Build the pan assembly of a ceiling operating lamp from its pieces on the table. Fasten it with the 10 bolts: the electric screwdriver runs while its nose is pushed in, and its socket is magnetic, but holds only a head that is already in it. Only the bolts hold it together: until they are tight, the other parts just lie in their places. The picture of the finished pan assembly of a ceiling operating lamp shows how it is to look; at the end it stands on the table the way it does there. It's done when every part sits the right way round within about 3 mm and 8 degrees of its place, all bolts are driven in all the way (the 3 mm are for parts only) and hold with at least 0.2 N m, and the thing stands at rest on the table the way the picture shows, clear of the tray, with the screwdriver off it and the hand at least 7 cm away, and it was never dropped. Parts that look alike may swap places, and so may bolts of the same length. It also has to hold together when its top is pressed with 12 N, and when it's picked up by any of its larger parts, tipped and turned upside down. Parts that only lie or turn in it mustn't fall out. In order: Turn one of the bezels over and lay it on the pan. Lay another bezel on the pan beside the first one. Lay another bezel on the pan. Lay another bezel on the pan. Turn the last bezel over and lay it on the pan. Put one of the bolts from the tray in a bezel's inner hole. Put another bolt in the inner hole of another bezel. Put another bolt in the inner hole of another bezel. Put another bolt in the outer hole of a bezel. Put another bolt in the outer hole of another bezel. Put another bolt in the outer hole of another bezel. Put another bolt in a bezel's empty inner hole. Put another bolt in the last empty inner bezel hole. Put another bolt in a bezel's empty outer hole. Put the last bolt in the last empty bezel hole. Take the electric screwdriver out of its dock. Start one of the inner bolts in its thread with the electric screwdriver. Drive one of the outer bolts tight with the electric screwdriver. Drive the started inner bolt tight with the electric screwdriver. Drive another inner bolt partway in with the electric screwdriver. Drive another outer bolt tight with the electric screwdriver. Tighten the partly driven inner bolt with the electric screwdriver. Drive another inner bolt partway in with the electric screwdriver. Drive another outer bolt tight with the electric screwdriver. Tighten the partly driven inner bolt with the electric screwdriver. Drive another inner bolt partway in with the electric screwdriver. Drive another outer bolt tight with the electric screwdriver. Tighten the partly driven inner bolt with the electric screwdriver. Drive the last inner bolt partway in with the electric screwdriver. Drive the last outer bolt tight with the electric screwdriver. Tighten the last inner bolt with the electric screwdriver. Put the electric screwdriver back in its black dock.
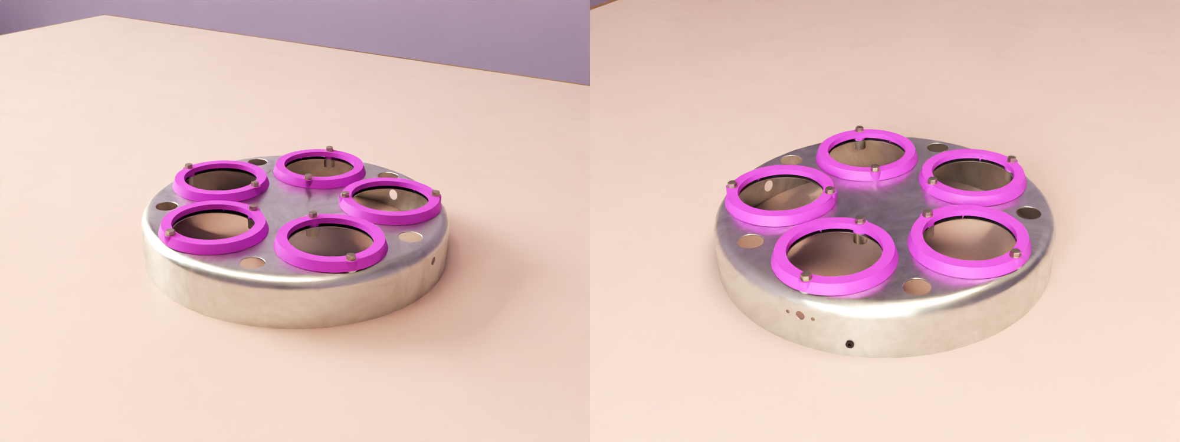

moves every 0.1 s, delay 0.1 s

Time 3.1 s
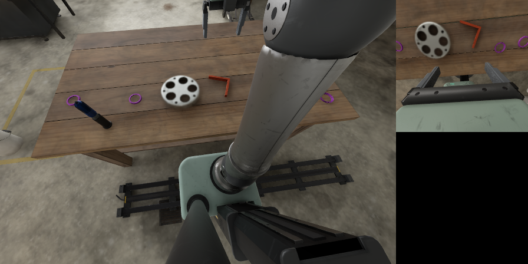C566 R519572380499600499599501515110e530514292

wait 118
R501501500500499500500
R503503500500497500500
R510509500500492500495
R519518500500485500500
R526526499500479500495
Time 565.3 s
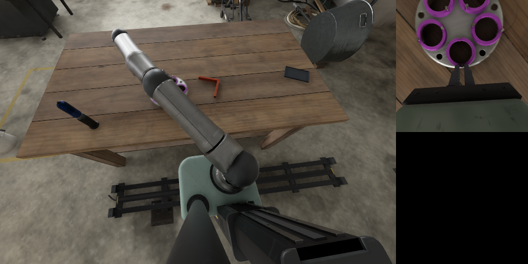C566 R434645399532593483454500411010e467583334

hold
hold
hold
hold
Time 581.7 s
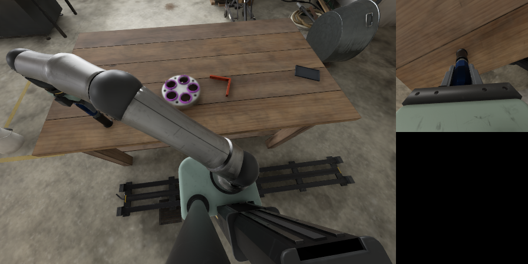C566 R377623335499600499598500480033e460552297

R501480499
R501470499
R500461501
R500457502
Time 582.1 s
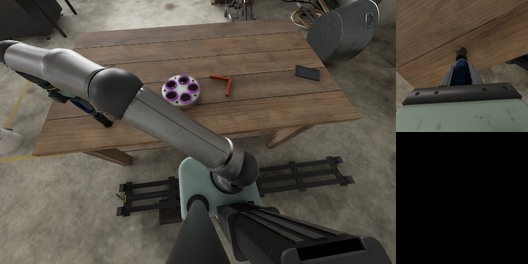C566 R377614334499600499598500481033e462551297

R501458502500499500500
R506465503500496500500
R518477509500489500500
R531489516500485500500
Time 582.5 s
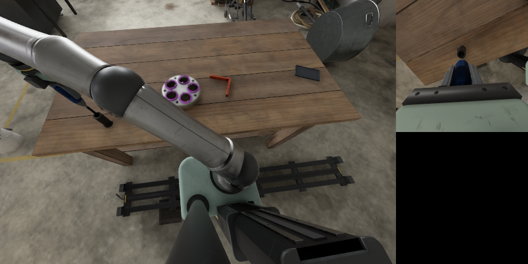C566 R378599335499600499599500483033e462551298

R539498521500485500500
R543502523500486500500
R544503524500488500500
R544502525500490500500
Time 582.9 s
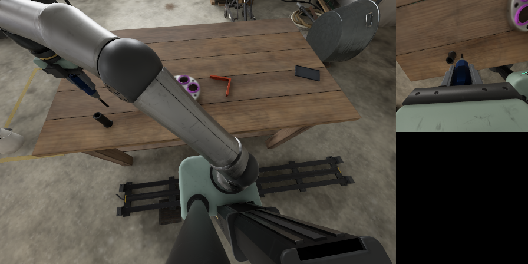C566 R394597343499600499600501506033e475538299

R544500525500491500500
R545499525500491500500
R546501524500491499500e523486500
R546504523500491499500
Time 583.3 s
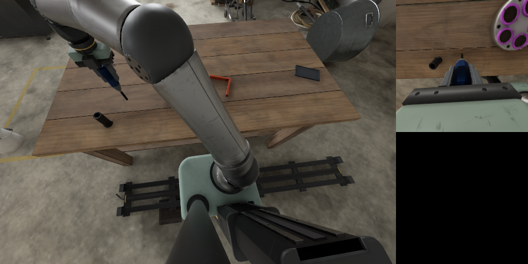C566 R417598355499600499597501522033e490528300

R544505522500491500500
R544506523500491500500
R543505524500491500500
R542503524500491500500
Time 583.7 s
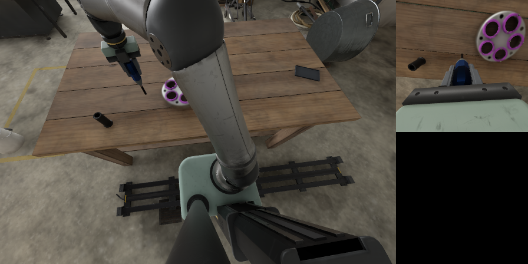C566 R434601364499600499594501534033e497525301

R542503523500491499500
R539505521500493499500
R532508517500496500500
R527510514500498500500
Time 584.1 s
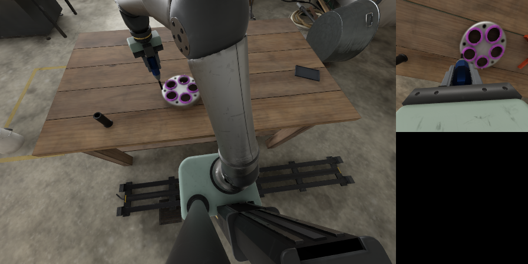C566 R455604375500600499588501547033e505523304

R524511511
R521510510
R515508508
R508505505
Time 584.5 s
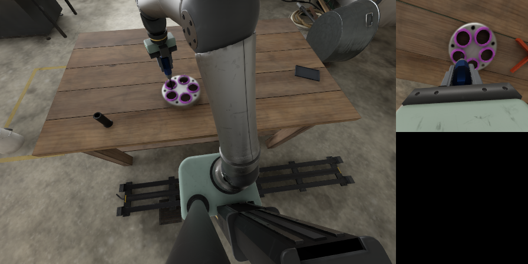C566 R465609379500600499588501548033e508523306

R503502502
R501500500
hold
hold
